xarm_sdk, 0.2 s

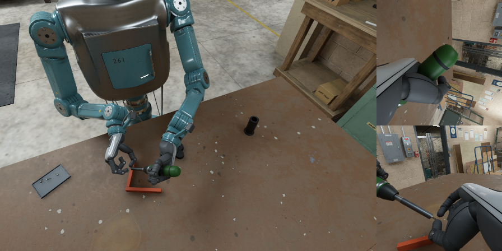R 543 -138 93, 75 33 -57, 51 -84 18, 2, tips 18 35 106, 19 59 108, 7 44 66. L 651 -103 224, 31 -86 41, -66 12 74, 0, tips 35 -63 103, 20 -37 68, 5 -37 67. Base. Camera 893 -102 744, -54 28 -79, 43 90 3
right.set_servo_cartesian([542.7, -138.3, 92.6, 162.1, -53.0, 46.0])
right.set_gripper_position(14)
right.move_thumb(17.7, 34.8, 105.9)
right.move_index(18.8, 58.9, 107.6)
right.move_middle(6.6, 43.8, 66.1)
left.set_servo_cartesian([650.8, -103.3, 224.0, 60.9, -31.9, 36.4])
left.set_gripper_position(0)
left.move_thumb(35.0, -63.5, 102.8)
left.move_index(19.7, -37.2, 68.4)
left.move_middle(5.4, -37.3, 66.9)
base.move(0.0, 0.0, 0.0)

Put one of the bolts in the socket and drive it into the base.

right.set_servo_cartesian([542.4, -138.3, 92.6, 162.1, -53.0, 46.1])
right.set_gripper_position(30)
right.move_thumb(17.7, 33.3, 106.0)
right.move_index(18.3, 60.3, 107.7)
right.move_middle(6.6, 43.3, 72.6)
left.set_servo_cartesian([650.9, -103.4, 224.8, 61.2, -31.9, 36.2])
left.move_thumb(34.4, -65.4, 101.8)
left.move_index(21.0, -46.1, 58.3)
left.move_middle(5.4, -46.3, 56.0)
base.move(0.0, 0.2, 0.0)
